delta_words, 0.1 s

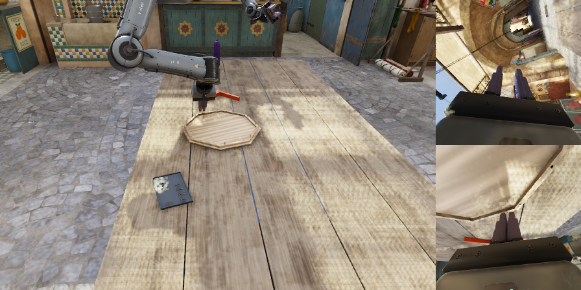R -67 542 1157, -11 90 43, -98 -2 -21, 6. L 263 185 1434, 5 -21 -98, 60 79 -14, 27. Base. Camera 595, 0 54 84, 100 -1 0

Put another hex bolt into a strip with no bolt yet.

R right 1 down 6 tipnear 1 cw 1 close 6 L right 0 B500500500
